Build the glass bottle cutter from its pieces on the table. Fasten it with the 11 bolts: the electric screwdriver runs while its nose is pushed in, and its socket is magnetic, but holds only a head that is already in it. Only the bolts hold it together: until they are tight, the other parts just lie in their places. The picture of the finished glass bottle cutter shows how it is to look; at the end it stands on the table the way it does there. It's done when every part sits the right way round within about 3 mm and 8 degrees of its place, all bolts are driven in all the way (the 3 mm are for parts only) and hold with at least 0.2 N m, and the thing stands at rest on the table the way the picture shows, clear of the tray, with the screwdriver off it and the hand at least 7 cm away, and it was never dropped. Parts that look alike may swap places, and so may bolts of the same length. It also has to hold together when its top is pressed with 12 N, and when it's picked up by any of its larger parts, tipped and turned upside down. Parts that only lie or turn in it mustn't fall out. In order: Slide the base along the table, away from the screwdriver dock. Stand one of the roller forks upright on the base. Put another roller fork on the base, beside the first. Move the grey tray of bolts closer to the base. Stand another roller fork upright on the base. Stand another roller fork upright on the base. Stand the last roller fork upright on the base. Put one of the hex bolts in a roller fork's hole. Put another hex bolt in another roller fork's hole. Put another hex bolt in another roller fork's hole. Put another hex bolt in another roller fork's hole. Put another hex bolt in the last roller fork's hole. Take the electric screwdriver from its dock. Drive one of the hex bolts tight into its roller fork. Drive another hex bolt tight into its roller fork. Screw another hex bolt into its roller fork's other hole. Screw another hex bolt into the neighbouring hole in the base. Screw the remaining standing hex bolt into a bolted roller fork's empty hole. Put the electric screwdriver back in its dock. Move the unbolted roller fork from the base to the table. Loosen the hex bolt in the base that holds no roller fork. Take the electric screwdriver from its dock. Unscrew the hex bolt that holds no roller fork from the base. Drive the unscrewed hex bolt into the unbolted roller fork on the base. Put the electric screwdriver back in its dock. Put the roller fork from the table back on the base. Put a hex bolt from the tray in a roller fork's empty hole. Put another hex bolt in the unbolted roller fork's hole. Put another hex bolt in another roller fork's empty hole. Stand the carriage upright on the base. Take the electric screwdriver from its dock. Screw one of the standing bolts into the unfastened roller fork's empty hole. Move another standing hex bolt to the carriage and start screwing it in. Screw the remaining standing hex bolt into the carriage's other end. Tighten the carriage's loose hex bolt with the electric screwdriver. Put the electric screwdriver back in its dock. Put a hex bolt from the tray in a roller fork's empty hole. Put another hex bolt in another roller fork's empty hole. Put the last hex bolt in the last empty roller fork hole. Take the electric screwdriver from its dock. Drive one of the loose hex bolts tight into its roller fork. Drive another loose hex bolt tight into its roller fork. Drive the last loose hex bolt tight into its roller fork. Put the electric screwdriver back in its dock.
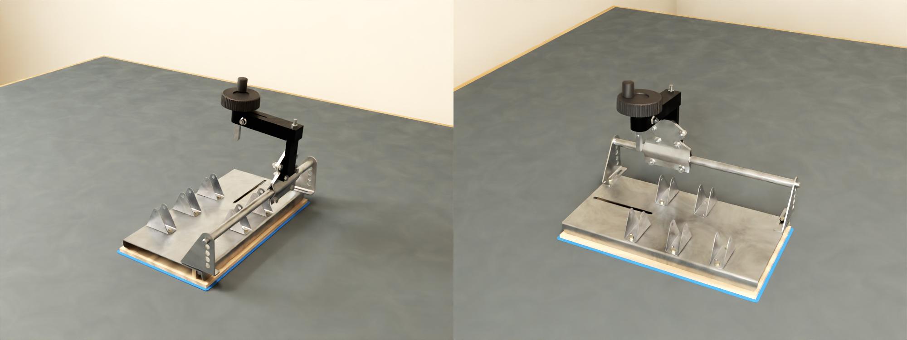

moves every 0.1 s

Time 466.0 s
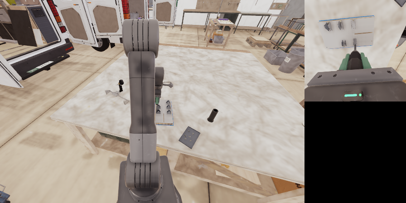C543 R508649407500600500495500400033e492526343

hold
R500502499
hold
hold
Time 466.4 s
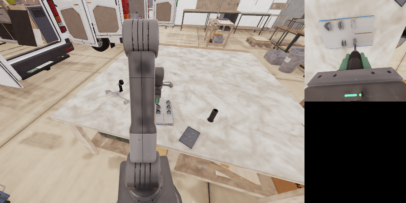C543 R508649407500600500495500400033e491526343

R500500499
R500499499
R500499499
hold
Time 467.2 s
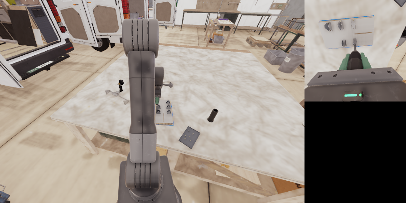C543 R508649407500600500495500400033e491526342

hold
hold
hold
hold
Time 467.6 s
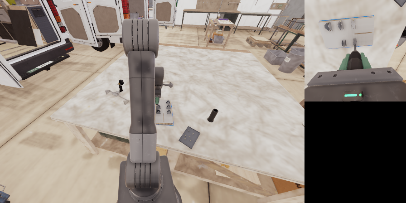C543 R508649407500600500495500400033e491526342

hold
hold
hold
R500501499
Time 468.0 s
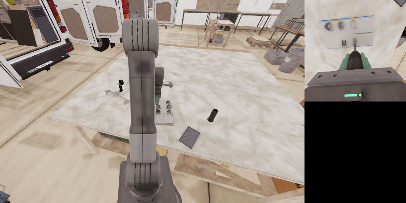C543 R508649407500600500495500400033e491526342

R500502500
R500503500
R500503500
R500503500
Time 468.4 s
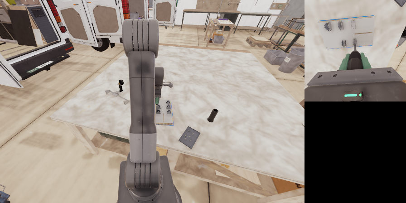C543 R508649407500600500495500400033e491527343

R500503500
hold
R500503499
hold
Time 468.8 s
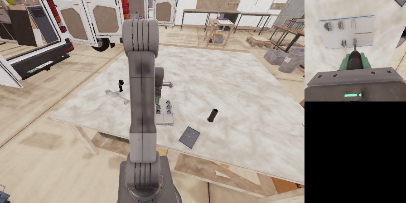C543 R508650408500600499495499400033e491527343

hold
R500502500
hold
hold
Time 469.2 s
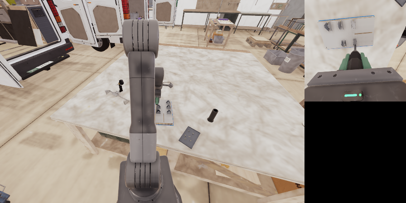C543 R508650408500600499495499400033e491527343

hold
hold
hold
hold
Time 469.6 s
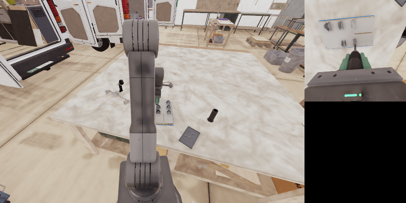C543 R508650408500600499495499400033e491527343

R500503499
hold
hold
hold
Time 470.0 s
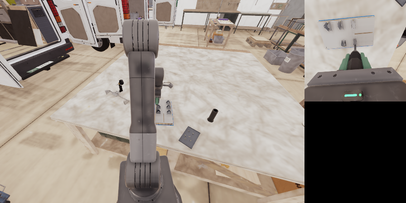C543 R508650407500600500495500400033e491527343

hold
hold
hold
R500500500
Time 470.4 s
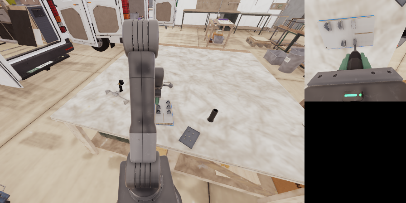C543 R508650407500600500495500400033e491527343

R500498500
R500498500
hold
hold
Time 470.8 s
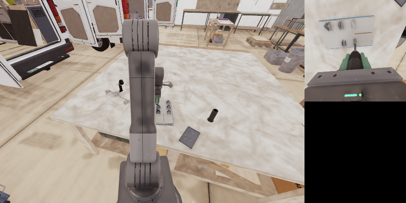C543 R508649407500600499495499400033e491527343

hold
hold
hold
hold
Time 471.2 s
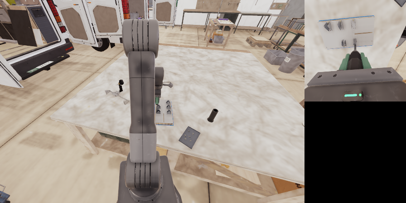C543 R508649407500600499495499400033e491527343

hold
hold
hold
hold
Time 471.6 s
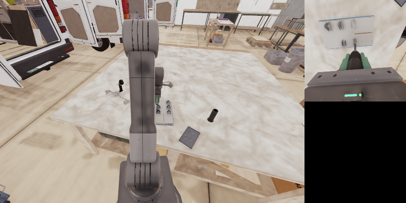C543 R508649407500600499495499400033e491527343

hold
hold
hold
hold
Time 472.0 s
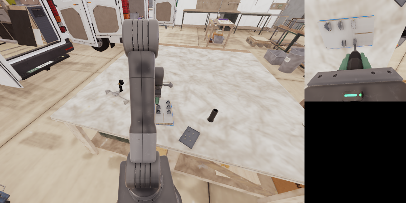C543 R508649407500600499495499400033e491527343

R500499500
hold
R500498499
R500497499
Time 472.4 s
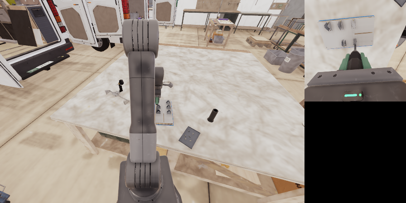C543 R508649407500600499495499400033e491527343

R500495499
R500493499
R500491499
R499492498
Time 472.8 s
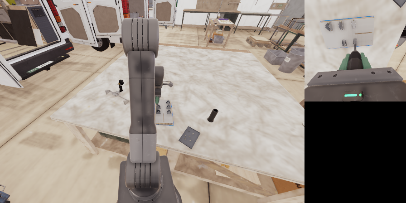C543 R508647407500600500495500400033e491526341

R500491499
R501490499
R504485499
R507477499
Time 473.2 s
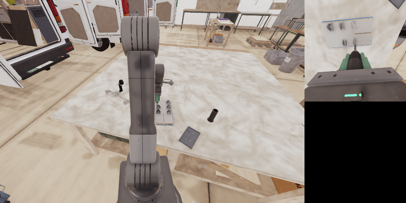C543 R508644407500600500495500400033e492524339

R512469499
R518465499
R523466499
R526472498
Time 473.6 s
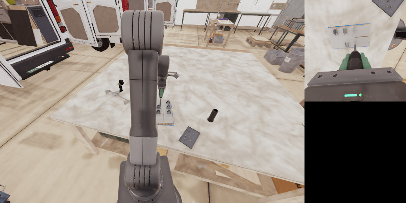C543 R516630407500600500495500400033e494521332

R528485497
R531501496
R531514497
R527523498
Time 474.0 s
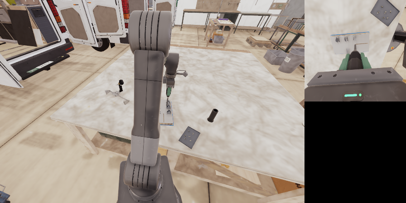C543 R529629406500600500495500400033e499522333

R520527498
R515526498
R510520498
R505513498
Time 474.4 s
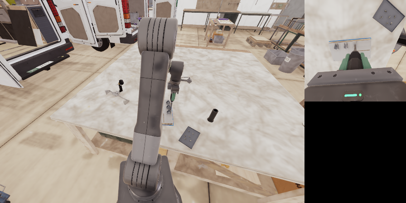C543 R535640406500600500495500400033e503525339

R502506498
R500501499
hold
hold
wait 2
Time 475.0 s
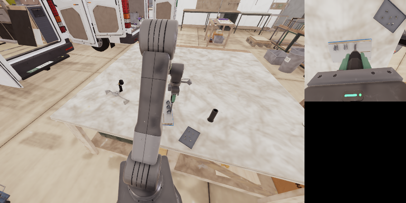C543 R536643406500600500495500400033e504526341

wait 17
R500500499
R500502499
R501505499
R502507499
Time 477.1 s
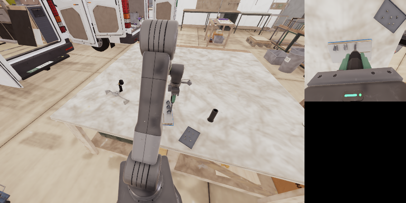C543 R537644406500600500495500400033e504527342

R502507499
R501505498
R500503498
R500501498
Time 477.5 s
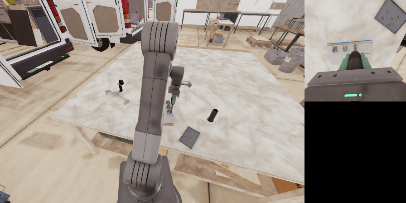C543 R537647405500600500495500400033e505528343

R500501499
hold
R500499499
R502499499
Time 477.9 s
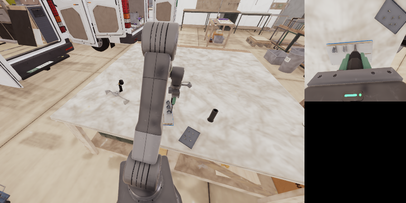C543 R538648405500600500495500400033e505528343

R507500496502500505500
R514501494504500511500
R518502492506500515500
R518503493506500516500
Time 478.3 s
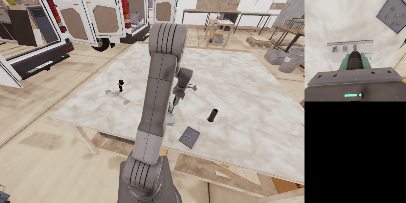C543 R543648404484599506495505400033e512529343

R517504493505500515500
R515504494505500514500
R510502496504500508500
R504500498
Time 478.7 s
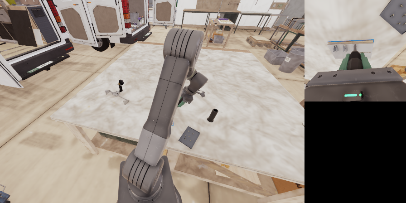C543 R548650402465593512493511401033e523533343

R500499498500500499500
R499498497
hold
R499499497
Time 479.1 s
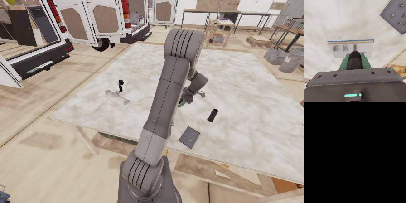C543 R548651401465593513493511401033e523532343

hold
R499499499499500499500
R493497502497500493500
R486494504495500487500
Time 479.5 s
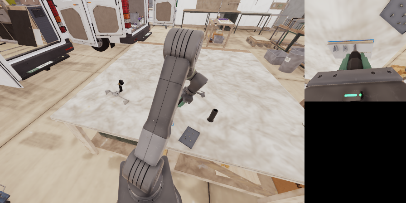C543 R547650402467594512493510401033e521532343

R481493505494500483500
R481493506494500483500
R482495506494500484500
R482496505494500485500
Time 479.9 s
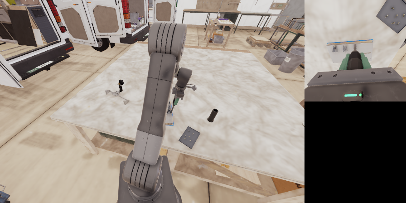C543 R540648405491600503495503400033e509528343

R488497503497500490500
R495498501499500496500
hold
hold
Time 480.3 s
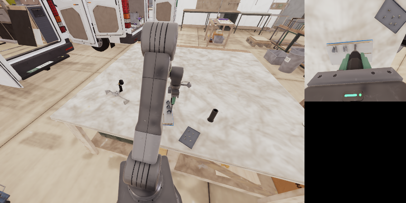C543 R537648406500600500495500400033e505528344

hold
hold
hold
hold
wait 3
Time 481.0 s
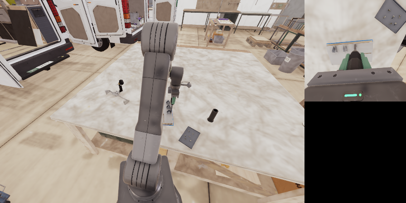C543 R537648406500600500495500400033e505528344

hold
hold
hold
hold
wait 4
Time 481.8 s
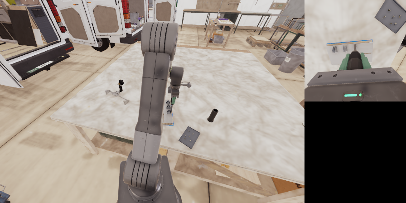C543 R537648406500600500495500400033e505528344

hold
R499498499
hold
R499497498
R499496499
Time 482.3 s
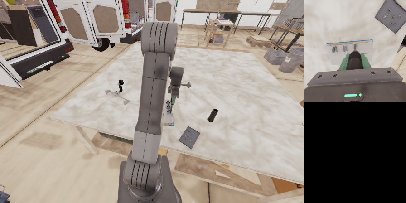C543 R537648406500600500495500400033e505528344

R499495499
R499494499
R500492499
R500490500
